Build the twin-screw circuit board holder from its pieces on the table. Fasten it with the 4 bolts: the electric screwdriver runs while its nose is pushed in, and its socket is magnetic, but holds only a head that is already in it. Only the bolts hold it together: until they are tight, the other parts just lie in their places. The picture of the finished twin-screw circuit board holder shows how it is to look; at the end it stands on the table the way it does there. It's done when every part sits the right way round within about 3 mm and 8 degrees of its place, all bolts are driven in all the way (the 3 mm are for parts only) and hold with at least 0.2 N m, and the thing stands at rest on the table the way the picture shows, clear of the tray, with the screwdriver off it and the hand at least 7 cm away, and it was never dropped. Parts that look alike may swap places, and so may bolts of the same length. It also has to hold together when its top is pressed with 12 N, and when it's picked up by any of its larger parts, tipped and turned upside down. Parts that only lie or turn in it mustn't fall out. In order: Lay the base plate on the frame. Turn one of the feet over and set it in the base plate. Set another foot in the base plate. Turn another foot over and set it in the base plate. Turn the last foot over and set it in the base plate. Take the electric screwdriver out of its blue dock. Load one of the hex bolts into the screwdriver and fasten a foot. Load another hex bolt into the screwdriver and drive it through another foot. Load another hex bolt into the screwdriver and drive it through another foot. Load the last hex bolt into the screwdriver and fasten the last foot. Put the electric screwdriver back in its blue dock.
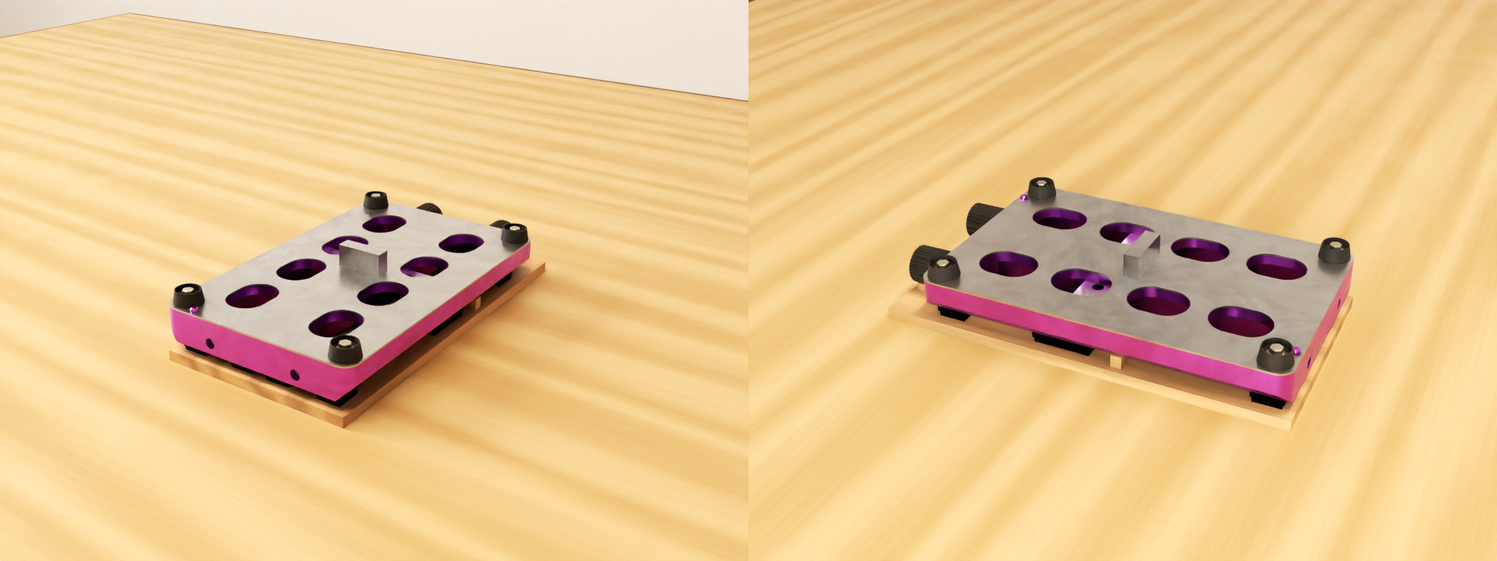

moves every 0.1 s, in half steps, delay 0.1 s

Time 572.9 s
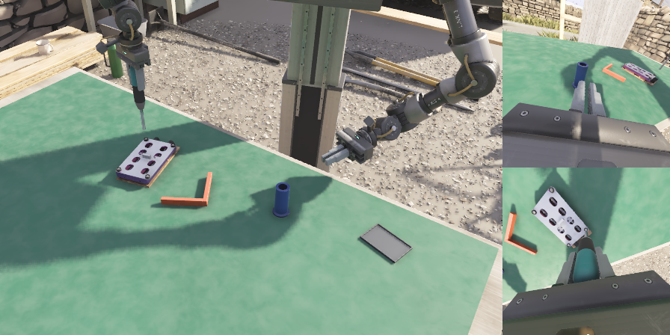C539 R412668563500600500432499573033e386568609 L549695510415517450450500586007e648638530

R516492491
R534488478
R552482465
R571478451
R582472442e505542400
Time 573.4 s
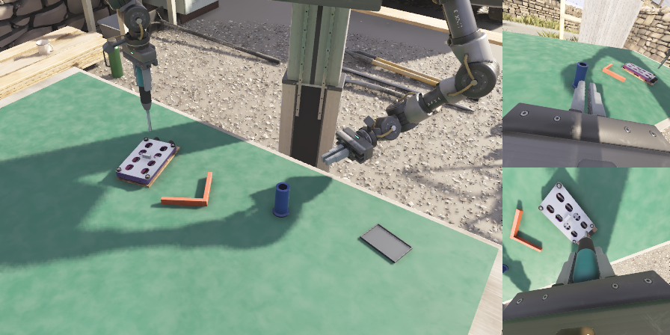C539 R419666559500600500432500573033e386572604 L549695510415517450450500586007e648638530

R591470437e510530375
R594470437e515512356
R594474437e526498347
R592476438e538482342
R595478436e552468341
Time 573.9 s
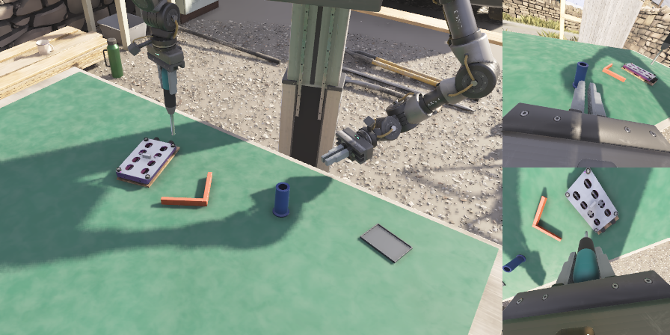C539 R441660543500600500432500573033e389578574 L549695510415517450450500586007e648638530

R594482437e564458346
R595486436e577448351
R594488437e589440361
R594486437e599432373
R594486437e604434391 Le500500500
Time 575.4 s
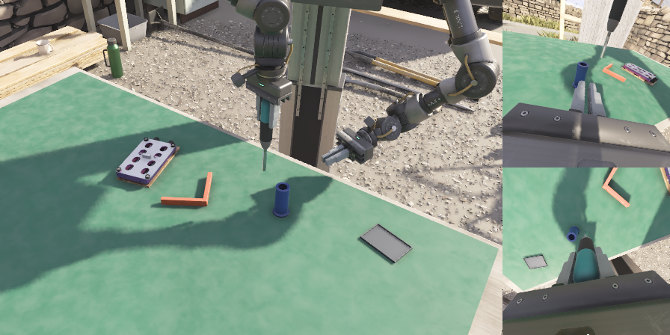C539 R509656496499600501432499573033e453561505 L550695510415517450450500586007e648638530

R555506463
R536504474
R518502487
hold
hold
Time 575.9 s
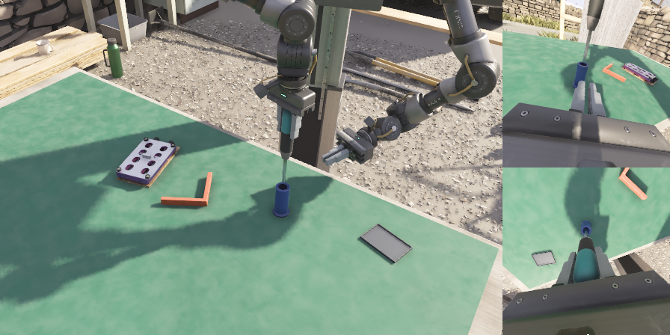C539 R520658489499600500432499573033e467563502 L550695510415517450450500586007e648638530

hold
hold
hold
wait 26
R500502500
R500510500
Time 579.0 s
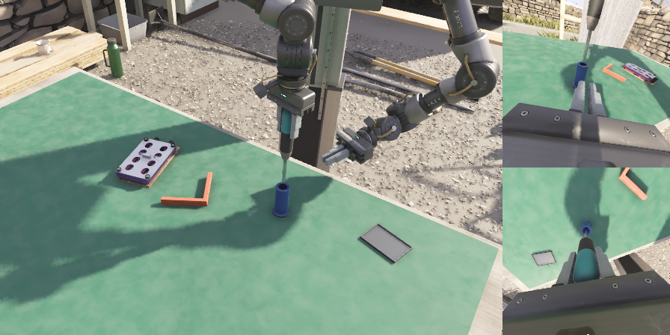C539 R520658489500600500432500573033e467563502 L550695510415517450450500586007e648638530

R500522500
R500536500
R501550502
R501560502e511538501
R500564503
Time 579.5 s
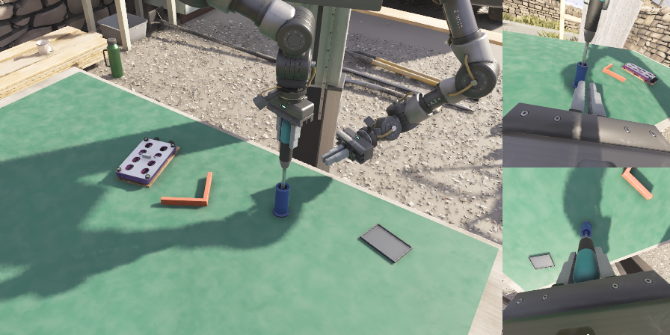C539 R520667489500600500432499573033e468568502 L550695510415517450450500586007e648638530

R500562500
R500556500
R498548501
R498538501
R500526500
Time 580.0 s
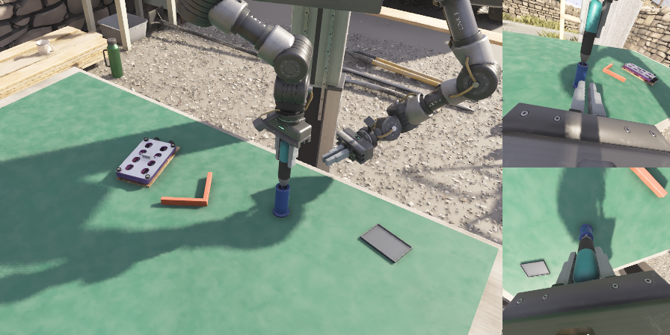C539 R520682489500600500432499573033e471580503 L550695509415517450450500586007e649639530

R500518500
R501512502
hold
R501502502
hold
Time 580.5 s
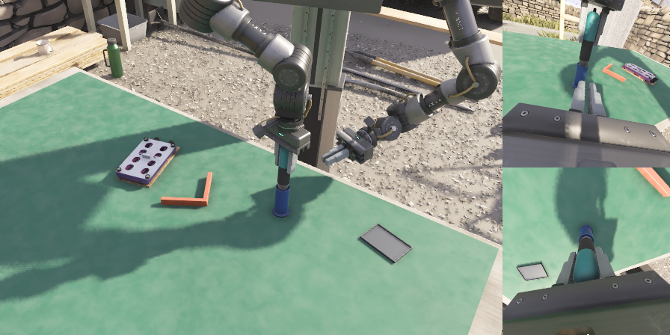C539 R520685489499600500432499573033e472582504 L550695510415517450450500586007e649639530

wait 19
R500502500500500500523
hold
hold
R500500500
hold
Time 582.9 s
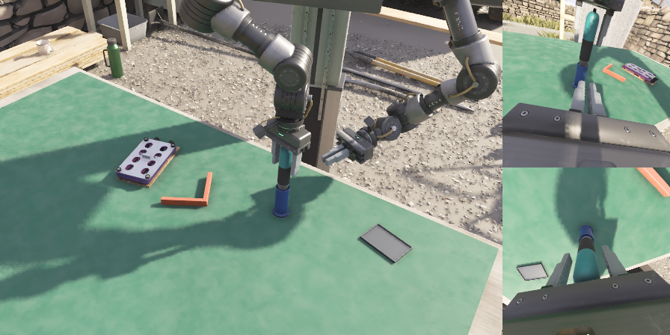C539 R520685489499600500432499573056e472582504 L550695510415517450450500586007e649639530

hold
R500498500
R500490500
R500480500
R498462501
R498446501
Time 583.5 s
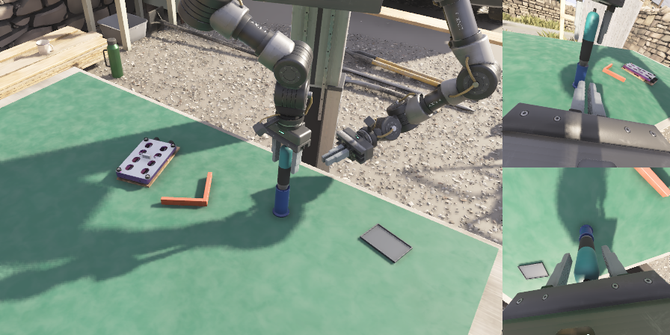C539 R520682489499600500432499573056e471580503 L550695510415517450450500586007e649639530

R500428500
R500420500
R500422500
R500434500
R500454500
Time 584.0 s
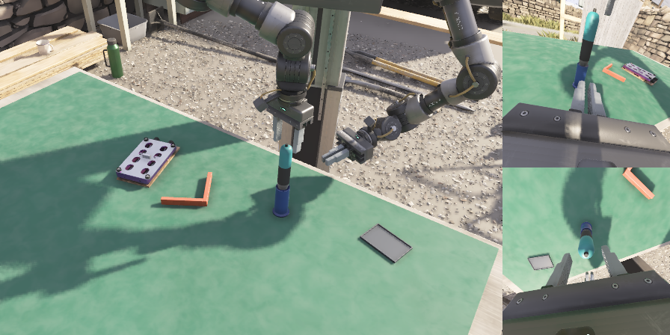C539 R520664489499600500432500573056e468568502 L550695510415517450450500586007e649639530

R500472500
R498488501
hold
R500500500
hold
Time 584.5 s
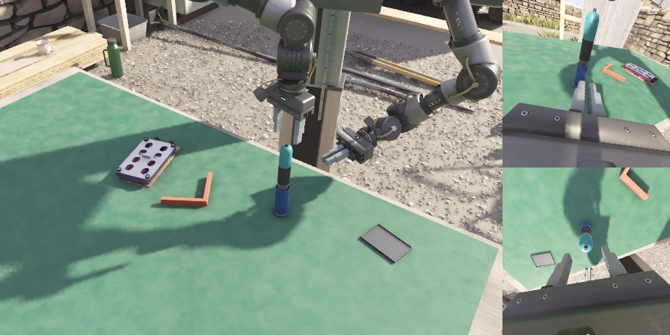C539 R520660489499600500432499573056e467565502 L550695510415517450450500586007e649639530

hold
hold
hold
hold
hold
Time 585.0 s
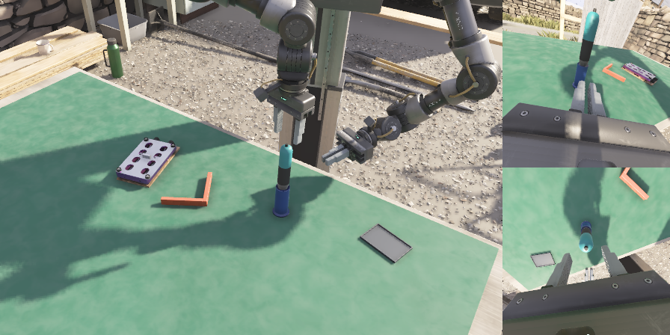C539 R520660489499600500432499573056e467565502 L550695510415517450450500586007e649639530

done
